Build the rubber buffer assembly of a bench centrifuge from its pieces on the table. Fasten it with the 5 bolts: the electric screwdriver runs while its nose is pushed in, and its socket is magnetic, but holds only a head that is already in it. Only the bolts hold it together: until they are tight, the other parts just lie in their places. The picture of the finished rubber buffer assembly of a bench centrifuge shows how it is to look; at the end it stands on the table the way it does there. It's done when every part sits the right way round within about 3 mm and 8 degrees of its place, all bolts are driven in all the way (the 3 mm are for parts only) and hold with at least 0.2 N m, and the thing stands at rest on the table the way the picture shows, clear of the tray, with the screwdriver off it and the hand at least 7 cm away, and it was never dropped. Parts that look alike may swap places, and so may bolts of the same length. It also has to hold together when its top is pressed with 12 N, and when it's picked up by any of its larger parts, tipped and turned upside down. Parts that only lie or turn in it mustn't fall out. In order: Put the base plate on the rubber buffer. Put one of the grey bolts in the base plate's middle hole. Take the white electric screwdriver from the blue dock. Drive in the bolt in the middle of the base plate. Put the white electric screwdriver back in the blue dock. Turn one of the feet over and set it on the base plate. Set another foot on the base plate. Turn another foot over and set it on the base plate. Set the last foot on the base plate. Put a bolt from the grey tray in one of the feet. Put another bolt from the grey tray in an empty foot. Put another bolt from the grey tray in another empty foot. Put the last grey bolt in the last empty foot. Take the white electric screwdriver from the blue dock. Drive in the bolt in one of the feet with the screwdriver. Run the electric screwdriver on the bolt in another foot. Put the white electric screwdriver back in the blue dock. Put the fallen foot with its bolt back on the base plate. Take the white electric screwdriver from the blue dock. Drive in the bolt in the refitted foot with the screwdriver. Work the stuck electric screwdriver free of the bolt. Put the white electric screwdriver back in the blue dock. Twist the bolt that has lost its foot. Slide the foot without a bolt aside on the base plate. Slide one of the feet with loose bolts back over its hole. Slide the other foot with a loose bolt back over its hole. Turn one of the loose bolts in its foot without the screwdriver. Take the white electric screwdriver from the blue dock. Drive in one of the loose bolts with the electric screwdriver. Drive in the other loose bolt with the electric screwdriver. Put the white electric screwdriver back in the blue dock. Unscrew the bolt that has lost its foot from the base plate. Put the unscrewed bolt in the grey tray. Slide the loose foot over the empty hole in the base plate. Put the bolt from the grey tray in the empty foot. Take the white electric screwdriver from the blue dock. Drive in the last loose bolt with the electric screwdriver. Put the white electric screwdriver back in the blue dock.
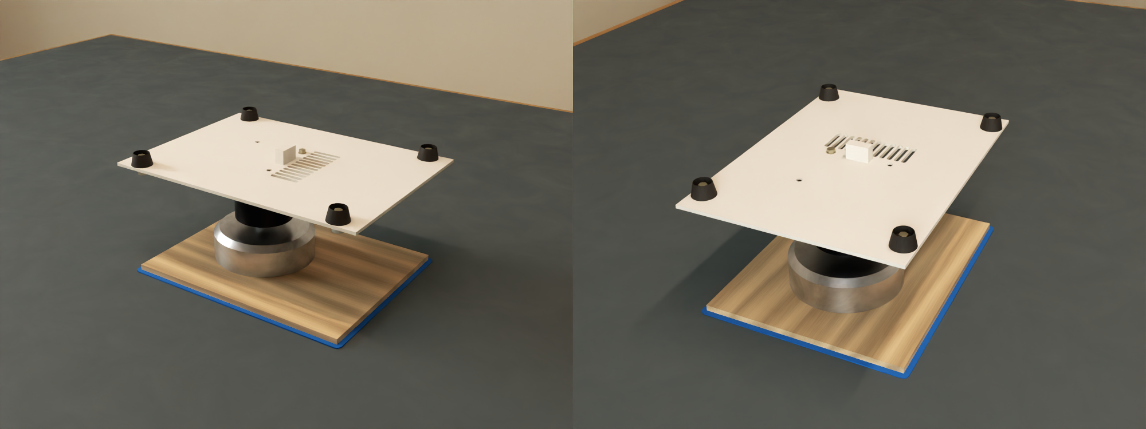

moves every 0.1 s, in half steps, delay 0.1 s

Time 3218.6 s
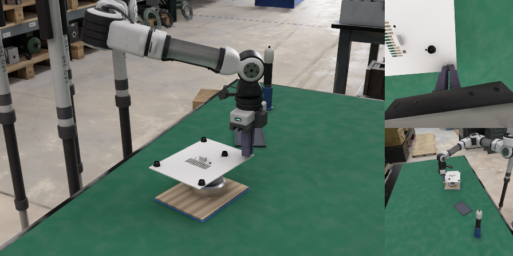C524 R531644530501600500545500589006e443565539

hold
hold
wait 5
R502500501500502500514
R502500501500502500506
hold
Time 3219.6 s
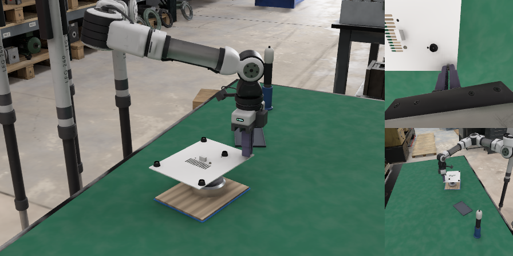C524 R531644530500600500544500590006e443565539

hold
hold
hold
R498500499500524500500
R498500499500566500500
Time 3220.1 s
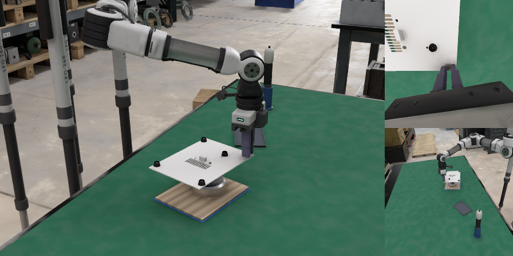C524 R532644530501600500545500589012e443565539

R501500498500602500500
R501500498500614500500
R500500500500616500500
R500500500500616500500
R500500500501618498500e500500500
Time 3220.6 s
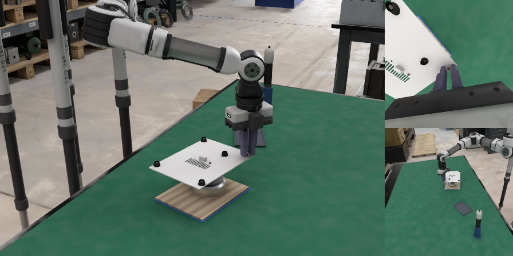C524 R532644530500600499597500522012e444563539

R500500500501618498500
R500500500501616498500
R500498500500616500500
R500500500500616500500
R500500500501618498500
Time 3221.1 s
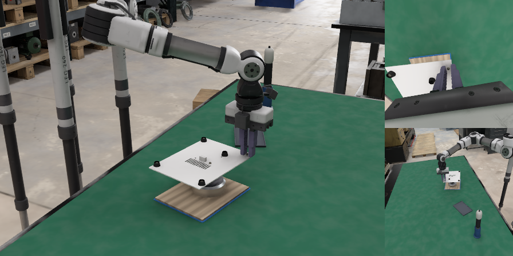C524 R532644530500600500571500429012e445562539

R500500500501618498500
R498500499501616498500
R500500500500616500500
R500500500502616501500
R500500500503616500500
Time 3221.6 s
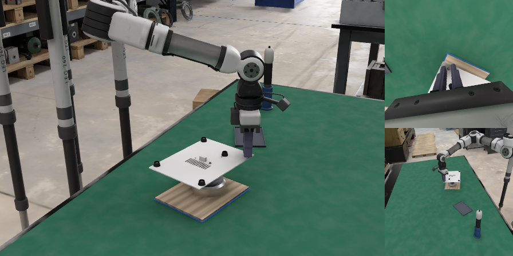C524 R531644530501600500478500402012e445559540

R500500500501618498500e498496499
R500500500500618500500
R500500500500616500500
R500504500500616500500
R500502500500616500500
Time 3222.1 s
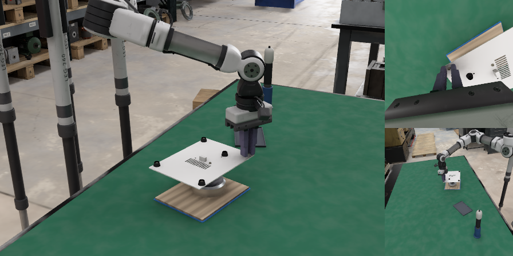C524 R531644530501600500406501466012e446557540

R502500501501616498500
R500498500501618498500
R499498502500618500500
R499498502502616501500
R500500500502592501500
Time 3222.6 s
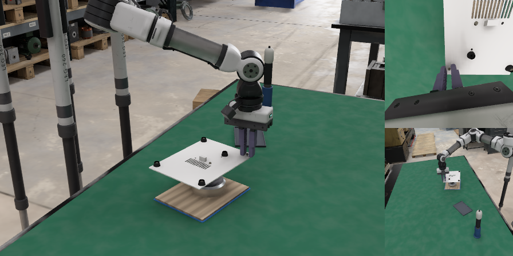C524 R531644530501600499421501562012e447553541

R500500497501550498500
R500500500500516500488
hold
hold
hold
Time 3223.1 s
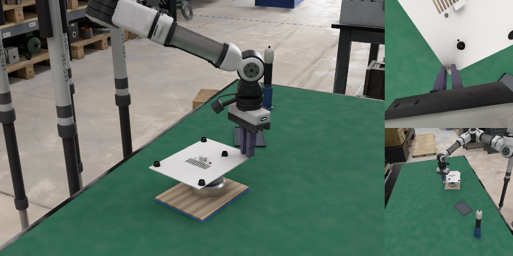C524 R531644530501600500445501584007e448552541

hold
hold
R500500500500476500500
R500500500500432500500
R500500500500398500500
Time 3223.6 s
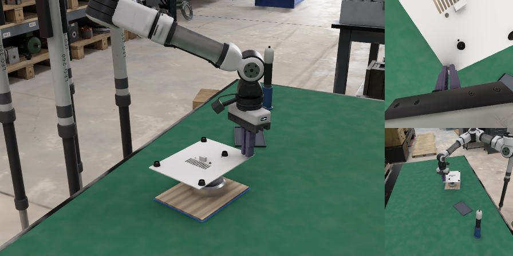C524 R531644530501600500436501577006e447553541

R501500498500386500500
R501500498498384499500
R501500498498382499500
R501500498498382499500
R501500498498384499500
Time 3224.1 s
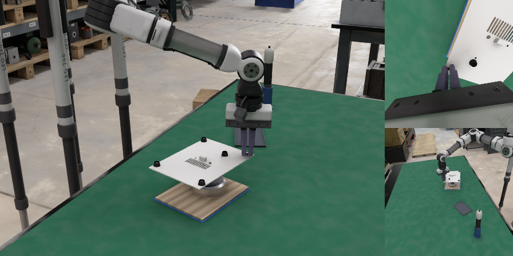C524 R531644530501600500401501489006e446556540

R503502500498384499500
R503502500497384500500
R503502500497384500500
R503502500500382500500
R503502500500382500500e494520498
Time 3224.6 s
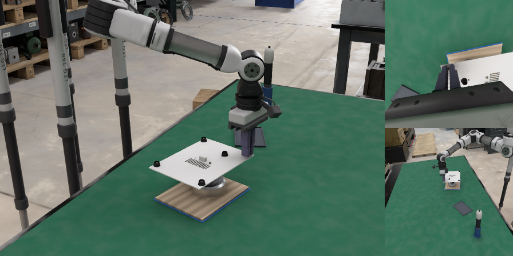C524 R531644530500600500455500411006e446559540

R503502500500384500500
R503502500500384497500
R503502500500382497500
R503502500498382499500
R503502500500384500500
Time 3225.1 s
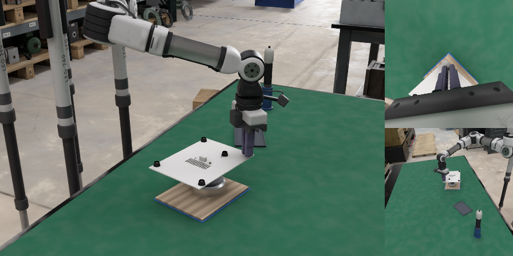C524 R531644530500600500552500415006e444562539

R503502500500384500500
R501502498500384500500
R501502498498382499500
R501502498498382499500
R501502498498382499500
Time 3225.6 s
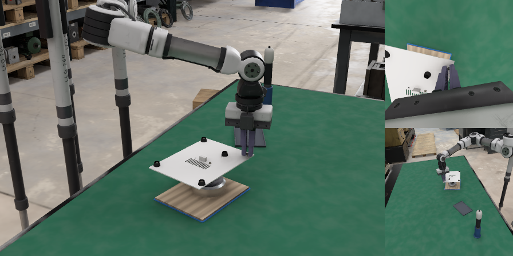C524 R532644530500600500600500498006e444564539

R501502498500384500500
R501500498499384502500
R501500498497384500500
R503500500498406499500
R503500500498450499500
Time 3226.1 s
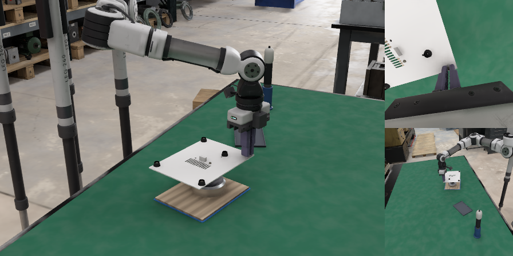C524 R531644530500600500556500583006e443565539

hold
hold
R501500498500500500500
hold
hold
